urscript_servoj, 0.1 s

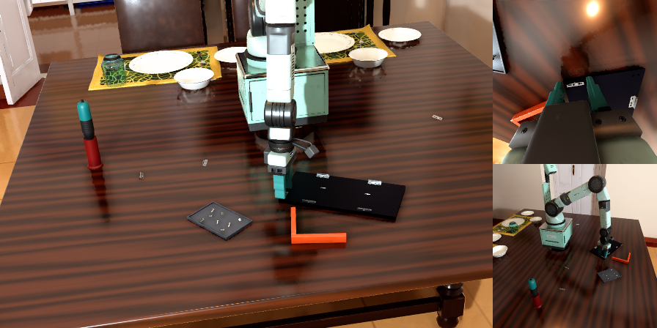R joints 3 54 -4 115 17 11 96, 416 -79 31, 1 -1 -100, -88 48 -1, 44. Camera 1885 -324 947, -87 9 -49, 14 99 -6
servoj([0.0523, 0.9418, -0.0734, 2.0105, 0.2965, 0.1865, 1.6827])
rq_move(135)

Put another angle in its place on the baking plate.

servoj([0.0889, 0.8634, -0.0681, 2.0582, 0.2239, 0.2134, 1.7003])
rq_move(128)
